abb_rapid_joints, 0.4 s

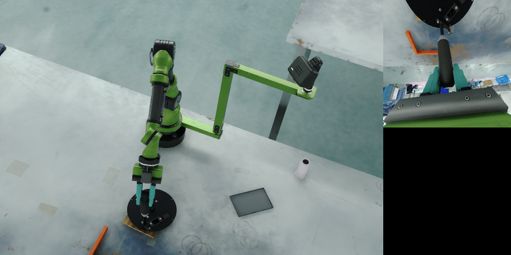R joints 3 10 19 111 -11 28 -7, 471 123 968, 56 17 -81, -29 96 0, 31. Camera 1297 494 2383, -64 -19 -75, -37 92 9
MoveAbsJ [3.0,9.7,18.6,111.0,-10.7,27.8,-6.9], vmax, fine, tool0;
g_MoveTo 30.9;

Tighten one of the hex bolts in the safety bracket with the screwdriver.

MoveAbsJ [3.0,10.6,18.5,112.1,-10.3,26.0,-6.3], vmax, fine, tool0;
g_MoveTo 0.4;
